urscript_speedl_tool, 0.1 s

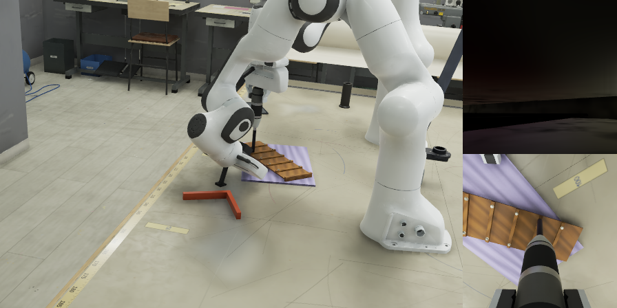R 115 490 1722, 0 100 1, -73 0 69, 37. L 95 679 1581, 55 65 53, -70 0 72, 0. Camera 701, 3 37 93, 100 -7 0

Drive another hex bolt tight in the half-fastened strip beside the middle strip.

speedl(in_tool([0.000, 0.000, 0.000, 0.00, 0.00, 0.00]), a=5) # right
rq_move(255) # right
speedl(in_tool([0.000, 0.000, 0.000, 0.00, 0.00, 0.00]), a=5) # left
rq_move(254) # left
